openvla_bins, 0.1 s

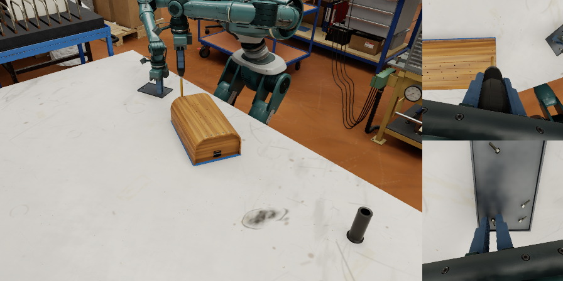R -243 -241 1647, -1 80 60, 27 -57 77, 12. L -117 -300 1327, -2 80 60, -10 -60 79, 31. Base. Camera 1586, 1 -80 -60

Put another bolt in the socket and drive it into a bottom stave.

128 129 129 128 128 128 22 128 129 129 128 128 128 0 128 128 128
